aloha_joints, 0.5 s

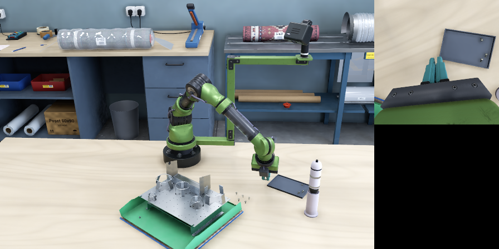R joints -23 45 32 93 -16 75 38, 214 358 58, -50 9 -86, 18 98 0, 6. Camera 1553 246 907, -90 -13 -42, -12 99 -4
[-0.409, 0.777, 0.565, 1.617, -0.276, 1.304, 0.659, 0.06]

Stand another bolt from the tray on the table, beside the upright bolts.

[-0.692, 0.444, 0.298, 2.018, -0.569, 0.817, 1.221, 0.00]
